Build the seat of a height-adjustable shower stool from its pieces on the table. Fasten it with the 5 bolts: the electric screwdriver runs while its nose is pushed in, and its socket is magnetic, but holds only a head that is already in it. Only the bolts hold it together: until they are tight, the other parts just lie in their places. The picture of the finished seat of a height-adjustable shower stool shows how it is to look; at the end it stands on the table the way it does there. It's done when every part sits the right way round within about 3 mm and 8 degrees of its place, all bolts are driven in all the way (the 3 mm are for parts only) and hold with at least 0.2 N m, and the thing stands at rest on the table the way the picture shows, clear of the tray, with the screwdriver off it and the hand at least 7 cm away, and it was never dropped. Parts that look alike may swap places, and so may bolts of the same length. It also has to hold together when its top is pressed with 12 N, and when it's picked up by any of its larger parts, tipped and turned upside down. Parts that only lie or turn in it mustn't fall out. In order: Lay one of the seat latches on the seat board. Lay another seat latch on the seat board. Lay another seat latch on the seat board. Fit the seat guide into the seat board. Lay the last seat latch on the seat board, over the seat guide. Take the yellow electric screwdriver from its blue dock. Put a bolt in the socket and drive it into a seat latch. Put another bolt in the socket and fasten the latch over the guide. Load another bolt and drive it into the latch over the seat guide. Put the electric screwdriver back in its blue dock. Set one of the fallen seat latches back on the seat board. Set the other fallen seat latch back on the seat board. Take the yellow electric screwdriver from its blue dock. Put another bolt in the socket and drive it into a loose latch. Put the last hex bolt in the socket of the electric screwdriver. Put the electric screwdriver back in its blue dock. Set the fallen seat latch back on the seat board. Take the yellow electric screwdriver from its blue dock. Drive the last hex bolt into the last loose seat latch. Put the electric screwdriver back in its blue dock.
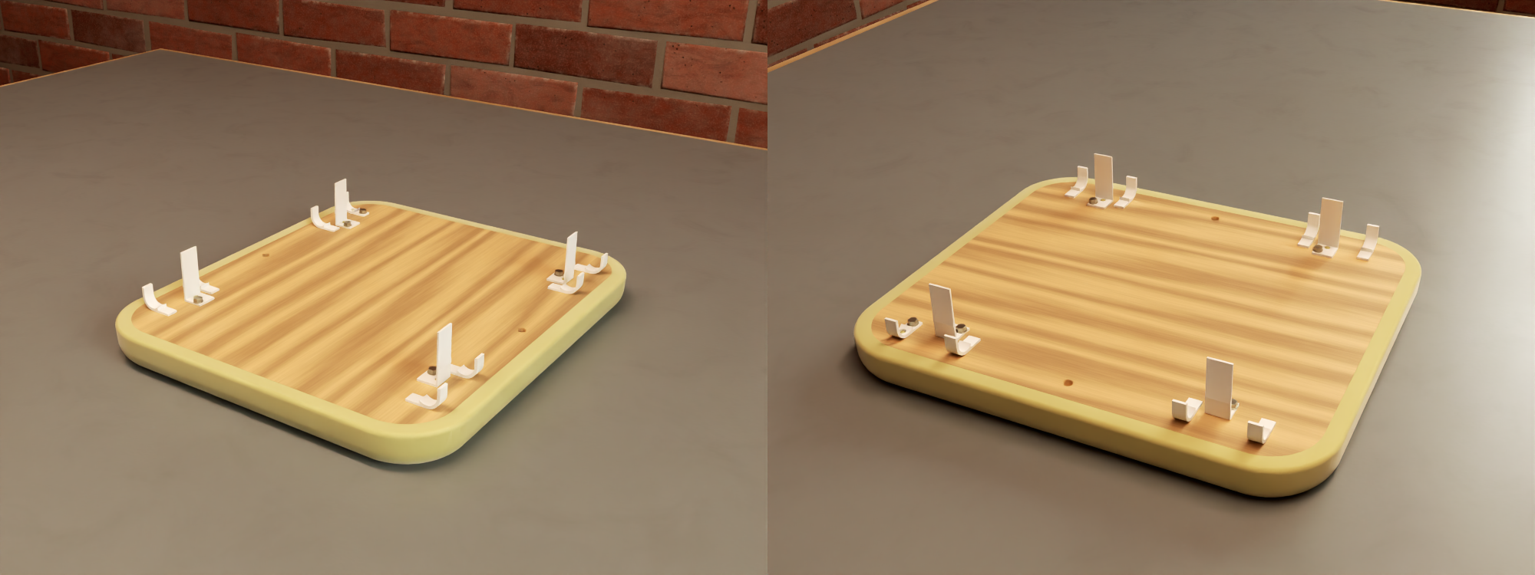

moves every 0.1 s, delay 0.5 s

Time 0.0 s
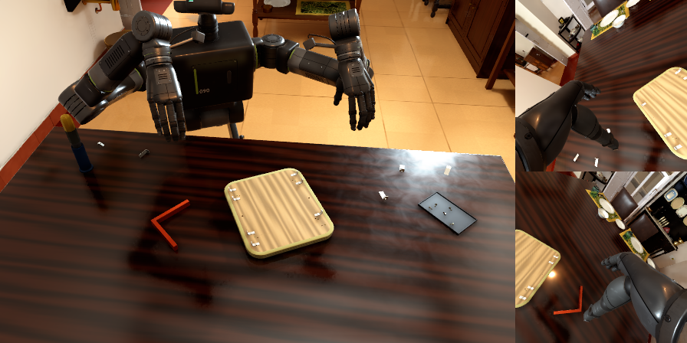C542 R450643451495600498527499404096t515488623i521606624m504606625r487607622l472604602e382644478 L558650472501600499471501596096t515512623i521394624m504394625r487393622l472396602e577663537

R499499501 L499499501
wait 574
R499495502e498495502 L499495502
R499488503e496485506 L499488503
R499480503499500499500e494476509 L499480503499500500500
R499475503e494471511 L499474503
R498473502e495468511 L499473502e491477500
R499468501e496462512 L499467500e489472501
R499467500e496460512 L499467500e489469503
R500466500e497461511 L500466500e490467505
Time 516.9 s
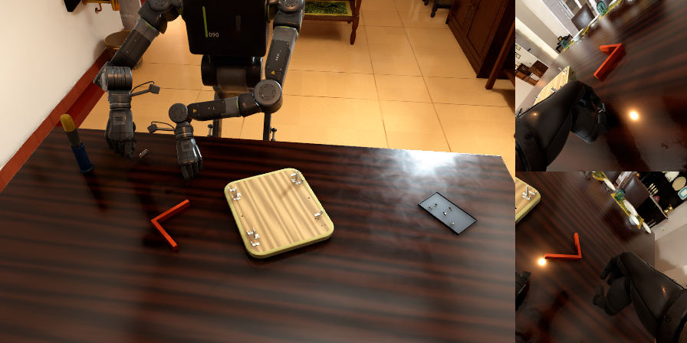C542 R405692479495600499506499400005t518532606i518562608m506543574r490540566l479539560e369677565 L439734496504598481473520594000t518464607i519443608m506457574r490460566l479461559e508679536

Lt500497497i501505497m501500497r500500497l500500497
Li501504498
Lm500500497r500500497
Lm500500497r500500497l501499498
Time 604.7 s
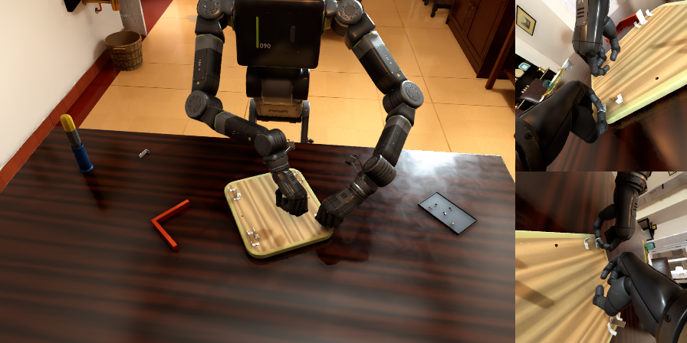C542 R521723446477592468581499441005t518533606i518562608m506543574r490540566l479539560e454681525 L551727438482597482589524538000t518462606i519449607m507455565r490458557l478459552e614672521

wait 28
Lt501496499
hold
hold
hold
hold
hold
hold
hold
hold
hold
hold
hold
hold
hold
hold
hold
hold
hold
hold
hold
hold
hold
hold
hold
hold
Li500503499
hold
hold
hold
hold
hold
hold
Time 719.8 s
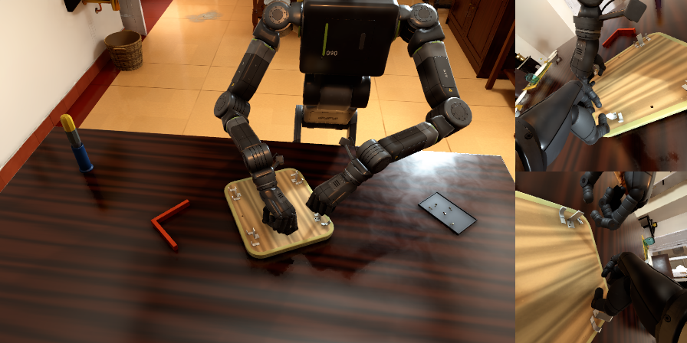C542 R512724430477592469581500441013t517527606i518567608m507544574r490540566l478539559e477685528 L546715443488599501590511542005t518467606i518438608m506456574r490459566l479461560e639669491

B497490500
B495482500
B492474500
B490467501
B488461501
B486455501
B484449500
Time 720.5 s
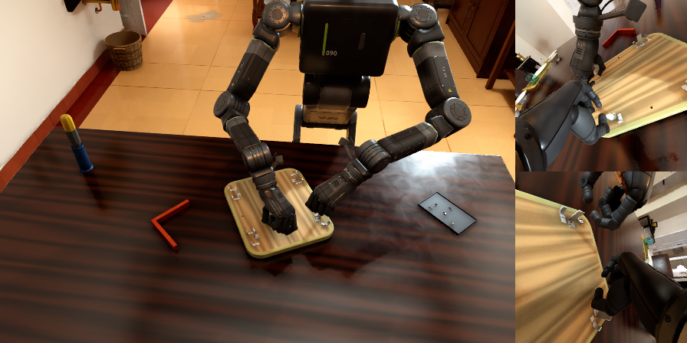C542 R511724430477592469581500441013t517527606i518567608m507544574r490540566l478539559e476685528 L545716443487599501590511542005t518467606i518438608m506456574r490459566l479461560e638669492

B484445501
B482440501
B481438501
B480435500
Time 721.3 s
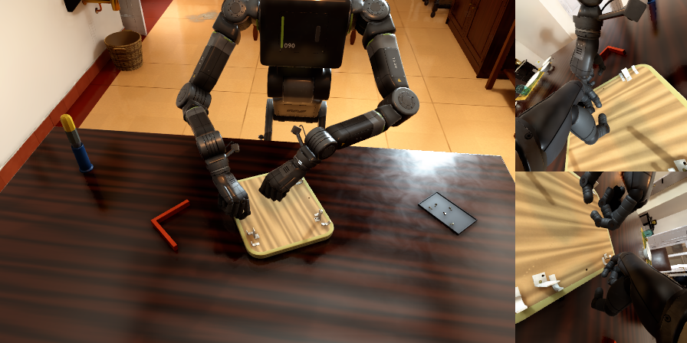C542 R476724445477592469581500441013t517527606i518567608m507544574r490540566l478539559e440685543 L509715458488599501590511542005t518467606i518438608m506456574r490459566l479461560e603669507

B482440501
B482442501
B483446500
B485452500
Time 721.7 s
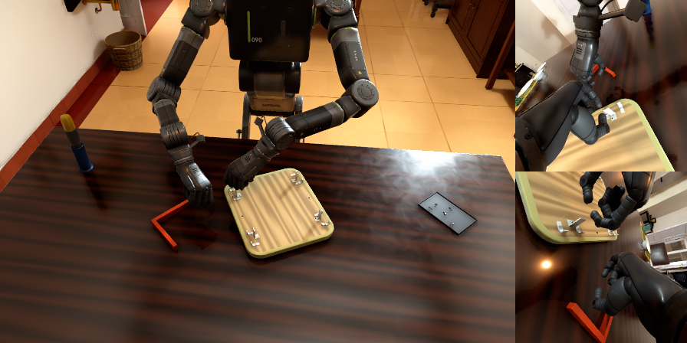C542 R448724457478592468581500442013t517527606i518567608m507544574r490540566l478539559e413685554 L482715470488599501590511542005t518467606i518438608m506456574r490459566l479461560e575669519

B488458501
B490464501
B491471500
B493478500
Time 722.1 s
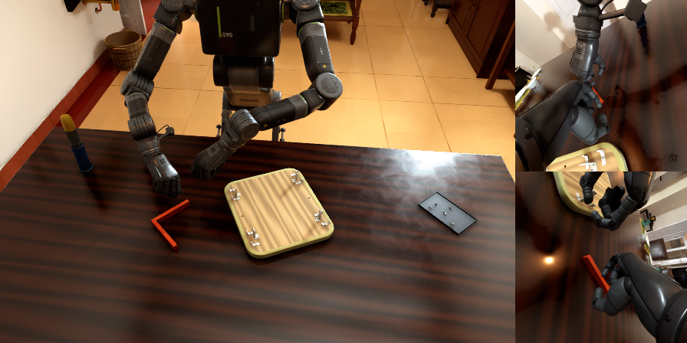C542 R423724467478592468581500442013t517527606i518567608m507544574r490540566l478539559e388685564 L456716480488599501590511543005t518467606i518438608m506456574r490459566l479461560e550669530

B496487500
B498494500
hold
hold
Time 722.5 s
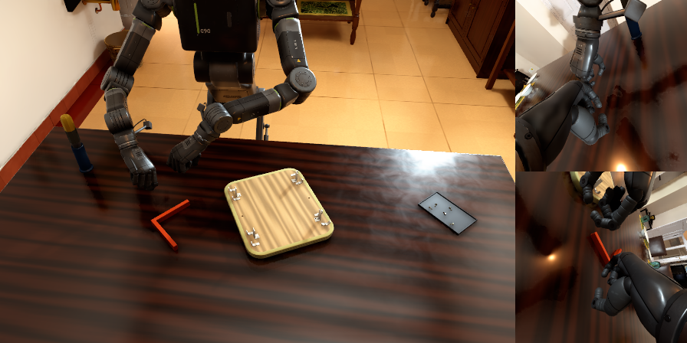C542 R405724474478592468581499442013t517527606i518567608m507544574r490540566l478539559e370685571 L438715488488599501590511543005t518467606i518438608m506456574r490459566l479461560e532669537

hold
hold
hold
hold
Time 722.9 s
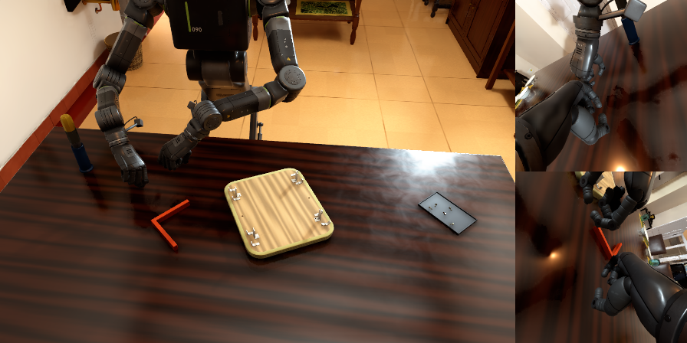C542 R398724477478592468581500442013t517527606i518567608m507544574r490540566l478539559e363685574 L432715491488599501590511543005t518467606i518438608m506456574r490459566l479461560e525669540

hold
hold
hold
hold
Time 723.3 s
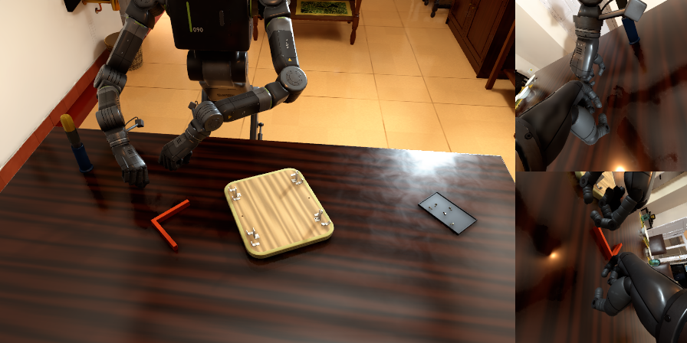C542 R399724477478592468581500442013t517527606i518567608m507544574r490540566l478539559e363685574 L432716490488599501590511543005t518467606i518438608m506456574r490459566l479461560e525669540

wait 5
R498497504499500502500
R492493510495501505500
R485489517491501509500
R481485523488501512500
R478483526487501513500
R478483526487502514500
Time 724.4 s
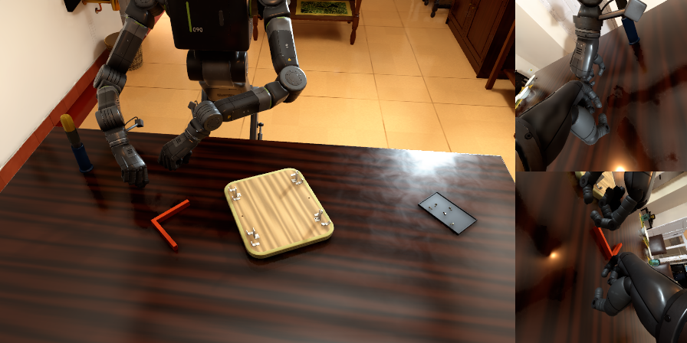C542 R399724477478592468581500442013t517527606i518567608m507544574r490540566l478539559e363685574 L432716490488599501590511543005t518467606i518438608m506456574r490459566l479461560e525669540

R478483526487502514500
R478483526486502514500
R477484526487502514500
R477484526487502514500
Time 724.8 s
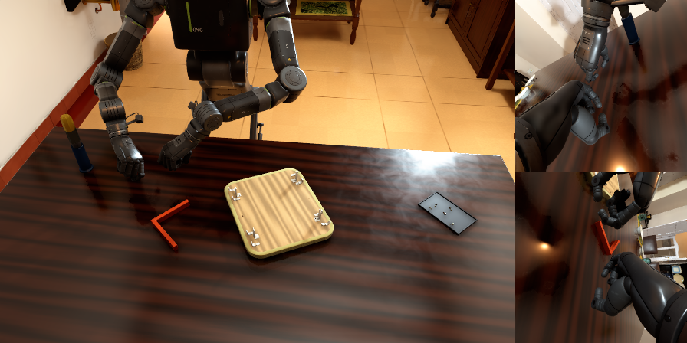C542 R393720483467585459581502441013t517527606i518567608m507544574r490540566l478539559e356686583 L432715490488599501590511543005t518467606i518438608m506456574r490459566l479461560e525669540

R477483526487501514500
R478483525487501514500
R478484525486502514500
R478484525486502514500
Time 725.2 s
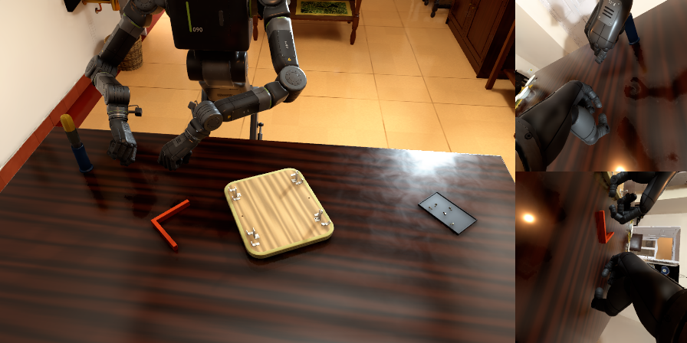C542 R382713493451567444578506438013t517527606i518567608m507544574r490540566l478539559e348686598 L432716490488599501590511543005t518467606i518438608m506456574r490459566l479461560e525669540

R478484525487502514500
R477484525487502514500
R480487522488502513500
R484490517491502510500
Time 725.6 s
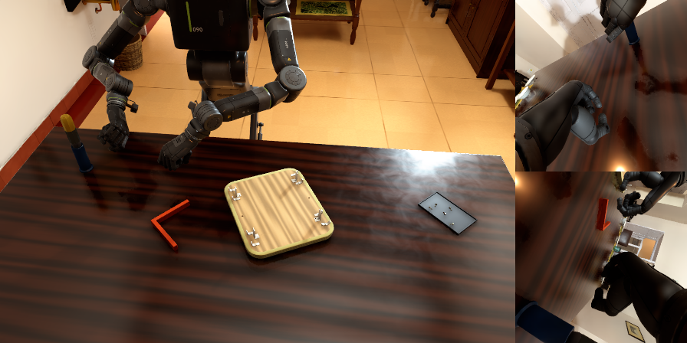C542 R373706502440547436576509436013t517527606i518567608m507544574r490540566l478539559e341684613 L432715491488599501590511543005t518467606i518438608m506456574r490459566l479461560e525669540

R490493510494501507500
R496496504
hold
R500499500500501500500
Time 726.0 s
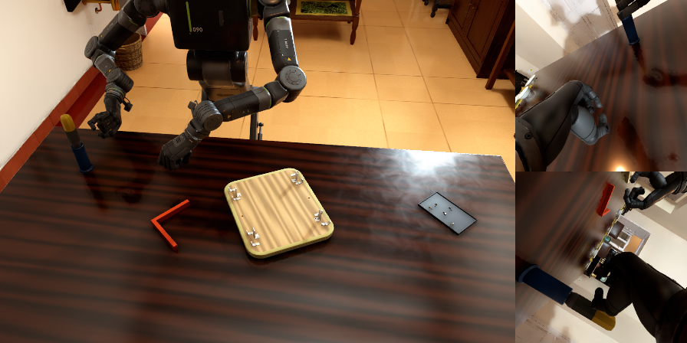C542 R361697513431518430572510432013t517527606i518567608m507544574r490540566l478539559e339681630 L432715491488599501590511543005t518467606i518438608m506456574r490459566l479461560e525669540

hold
hold
hold
hold
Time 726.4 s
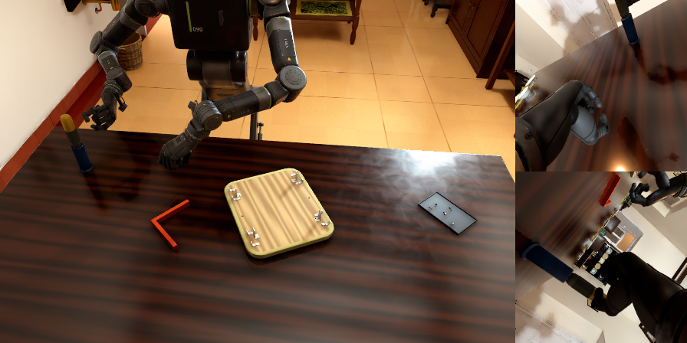C542 R356694518429504429570511430013t517527606i518567608m507544574r490540566l478539559e341681638 L432715491488599501590511543005t518467606i518438608m506456574r490459566l479461560e525669540

Rt500497504i499504506m499500504r500500501
Rt501487514i499516515m499503521r500498512l501499504
Rt500474517i501529516m498525542r498512541l501501526
Rt500470512i503531508m498548543r497546553l497524546
Rt499476503i505519501m499556526r497564538l492559538
Rt498488499i503508499m500532508r499551512l492561514
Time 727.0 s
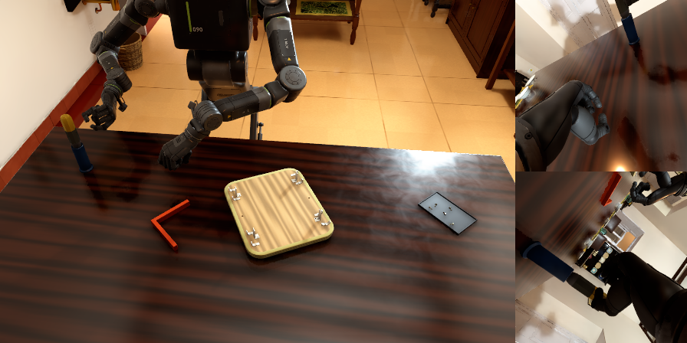C542 R356694518429504430570511429013t517527606i518567608m507543574r490540566l478539559e341681638 L432715491488599501590511543005t518467606i518438608m506456574r490459566l479461560e525669540

Rt498494498m500518500r501521499l496535497
Rr501509498l500512495
Rl501506497
hold
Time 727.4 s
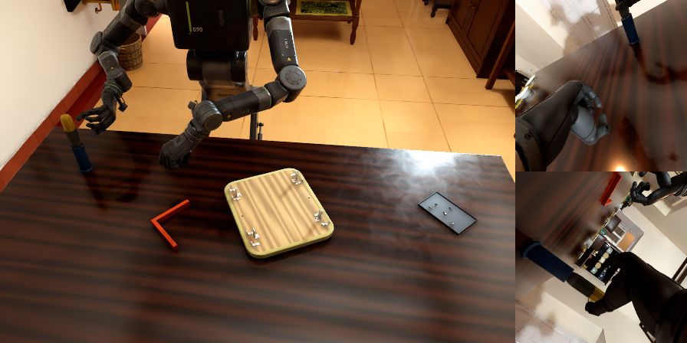C542 R356694518429504430570511429078t518497625i519602625m504579623r487568619l477551601e341681638 L432715491488599501590511543005t518467606i518438608m506456574r490459566l479461560e525669540

hold
hold
hold
hold
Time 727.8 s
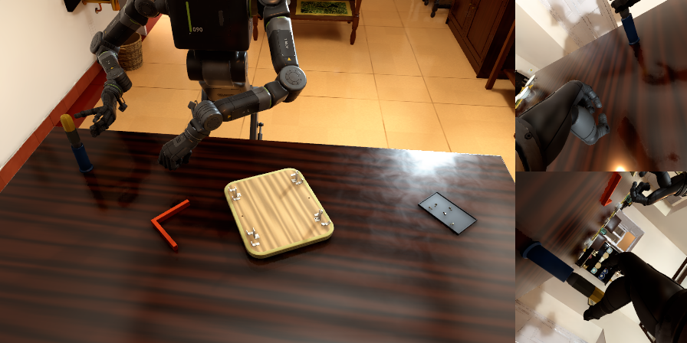C542 R356694518429504430570511429096t516489623i521604625m504606625r488605622l472601604e341681638 L432715491488599501590511543005t518467606i518438608m506456574r490459566l479461560e525669540

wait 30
R498500498t500503501i500499500m500497500r500497500l500499501
R489502492
R480503486t500504501i500498500m500496500r500496500l500498501
R476503481t500502501
R476503479m500498500
R477502478
R479501480
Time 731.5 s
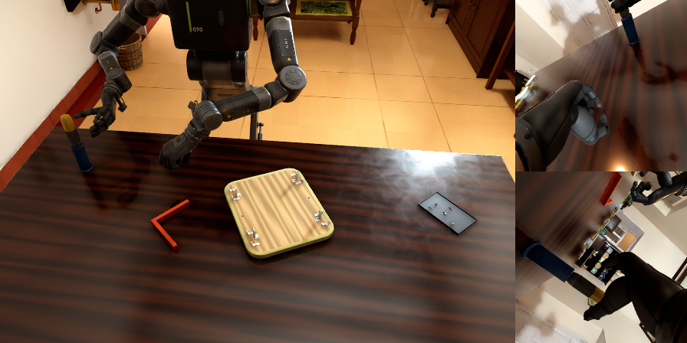C542 R355694517429504430570511429096t515490623i521601626m504605625r488605621l472603603e341681638 L432715491488599501590511543005t518467606i518438608m506456574r490459566l479461560e525669540

R482501483
R486501487
R489500489
R493499492
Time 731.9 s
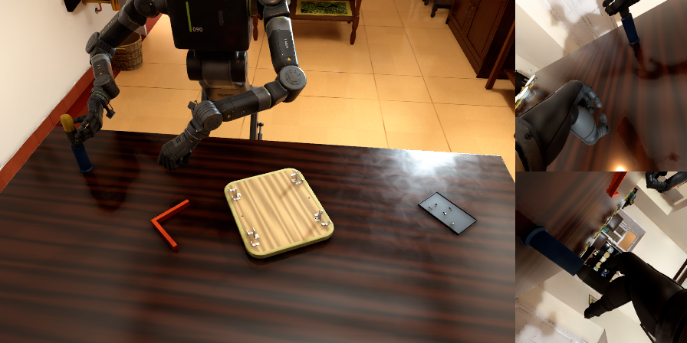C542 R345696509429504430570511429092t515492624i520597627m504602625r488602621l472601604e339680633 L432715491488599501590511543005t518467606i518438608m506456574r490459566l479461560e525669540

R497499496
hold
hold
hold
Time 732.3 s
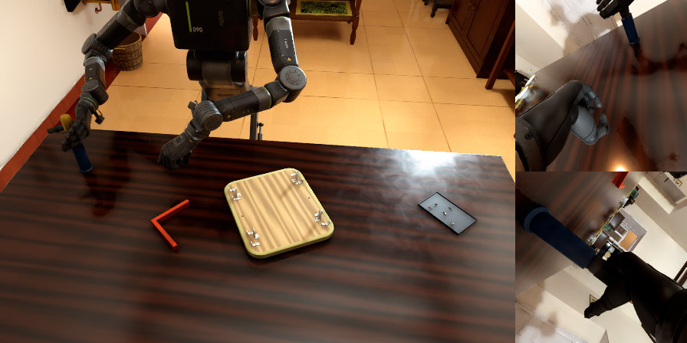C542 R337697502429504430570512429092t515492624i520597627m504601625r488602621l472601604e337679628 L432715491488599501590511543005t518467606i518438608m506456574r490459566l479461560e525669540

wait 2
Ri501505499r500499500
Rt500498499i502507498m501501500r499483500l500494503
Rt500497499i502507498m502503500r500452486l503469505
Rt500496499i502506498m502504500r502444462l506443487
Rm501504500r502462449l506447459
Rr502487463l507475455
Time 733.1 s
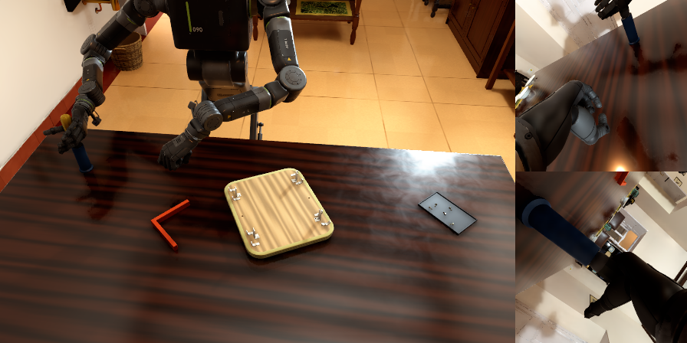C542 R336697500429504430570512429092t515492624i520597627m504601625r488602621l472601604e337679626 L432715491488599501590511543005t518467606i518438608m506456574r490459566l479461560e525669540

Rl501498473
Rr501500490l499503488
Rr500501490l500503487
Rt500501500i501500500m500498500r500501489l500502486
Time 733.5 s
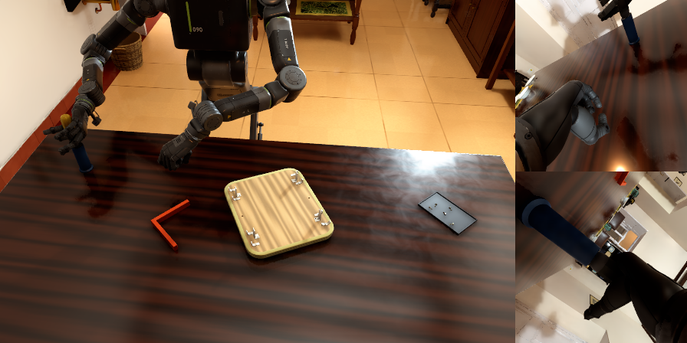C542 R336697500429504430570512429096t515489623i523602625m506604625r488553605l472563607e337679626 L432715491488599501590511543005t518467606i518438608m506456574r490459566l479461560e525669540

R504494502t500506501i501494500m500493500r500501491l500502488
R504487502t500512501i500490500m500488500
R503479501t500515501i500491499m500488500r500501492
R502473501t499513500i500490499m500488500
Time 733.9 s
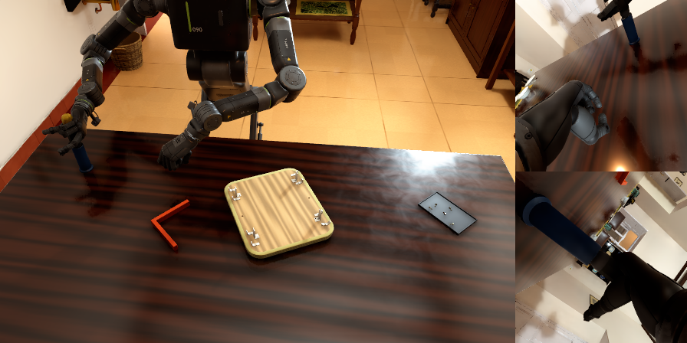C542 R335697500429504430570512429096t515488623i523603625m506606625r490540575l479537572e337679626 L432716490488599501590511543005t518467606i518438608m506456574r490459566l479461560e525669540

R500470501t499512500i500488500m500488500
R499467501t500513500i500487500m500488500
R500466500t500512500i500487500m501488500
R500465500t500510500i500489500m501488500l500502489
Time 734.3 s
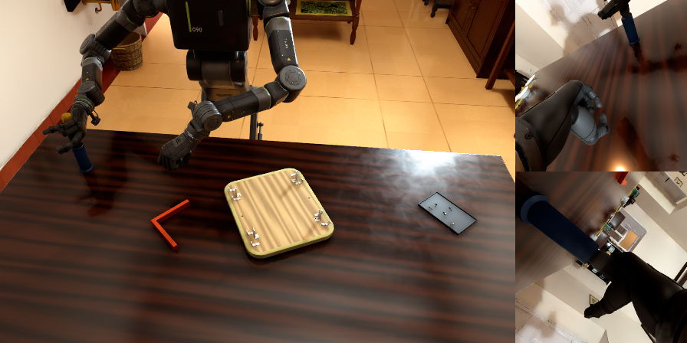C542 R335696500429504430570512429087t516495624i524595626m506599625r490539574l479537571e336678626 L432716490488599501590511543005t518467606i518438608m506456574r490459566l479461560e525669540

R501466501t500509500i500490500m500488500
R501466502t500509500i500495500m500494500
R502470502t500509500i500495500m500495500
R501476501t500504500i500495500m500495500
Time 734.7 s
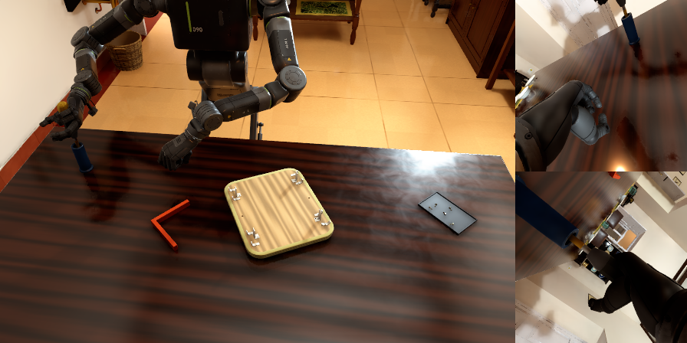C542 R335685500429504430570512429055t515512625i524581625m506583625r490539574l479537571e330669624 L432716490488599501590511543005t518467606i518438608m506456574r490459566l479461560e525669540

R501485500i500499500m500499500
Rt501513496i499494498m500493497
Rt503525491i498488496m499488495
Rt503525490i498488496m499488495l501502489
